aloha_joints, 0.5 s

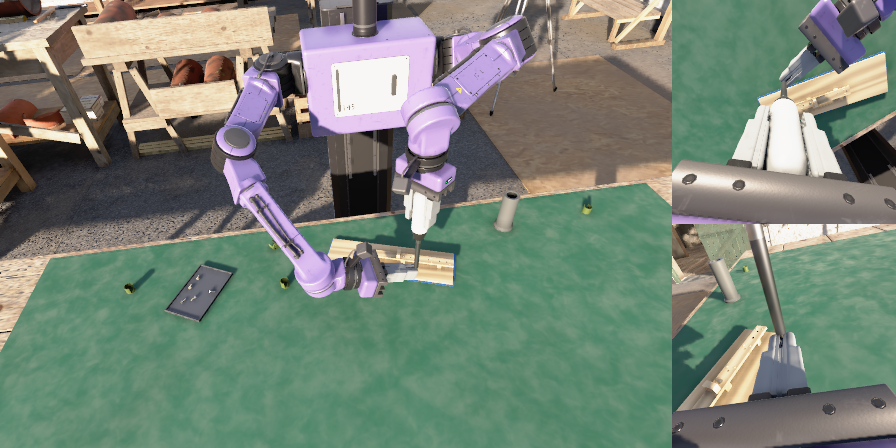R joints 83 25 65 62 26 -65 84, 581 6 80, -8 96 -25, 100 9 0, 1. L joints 117 5 66 59 -23 -106 -151, 581 17 245, 0 1 -100, -78 -62 0, 32. Torso joints 675. Base. Camera 1143 -174 779, -73 4 -68, 11 99 -7
[2.040, 0.088, 1.155, 1.024, -0.397, -1.858, -2.629, 0.34, 1.453, 0.439, 1.128, 1.085, 0.458, -1.136, 1.465, 0.01, 0.675, 0.000, 0.000, 0.000]

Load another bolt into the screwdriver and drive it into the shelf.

[2.040, 0.089, 1.161, 1.022, -0.396, -1.864, -2.652, 0.23, 1.453, 0.440, 1.128, 1.087, 0.458, -1.136, 1.464, 0.00, 0.675, 0.000, 0.000, 0.000]
